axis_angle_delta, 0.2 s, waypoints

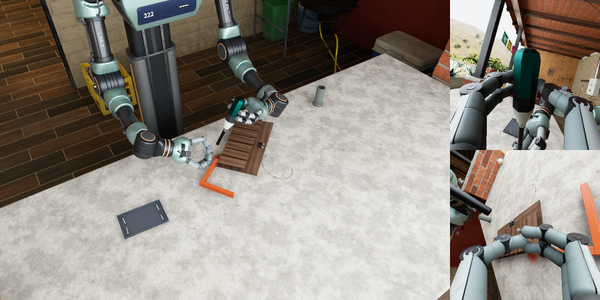R 520 -74 104, 31 86 -41, 45 -51 -73, 0, tips 0 -5 128, 12 4 130, -12 3 130. L 551 3 285, 19 -90 39, -97 -11 22, 27, tips 0 23 145, 12 -21 147, -12 -22 146. Base. Camera 1252 -496 964, -59 39 -70, 55 84 0

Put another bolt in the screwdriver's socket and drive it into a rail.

right position: 0.0 0.0 0.0; rotation: 0.14 0.31 0.94 5.2; gripper: 0.0; thumb: 0.0 0.3 -0.2; index: 0.0 -0.2 -0.1; middle: 0.0 -0.2 -0.1
left position: -0.1 -0.1 -0.4; rotation: -1.00 -0.02 -0.07 0.1; gripper: 1.2; thumb: 0.0 -2.6 -1.2; index: 0.0 2.2 -0.8; middle: 0.0 2.2 -0.9
base: 0.0 0.0 0.0
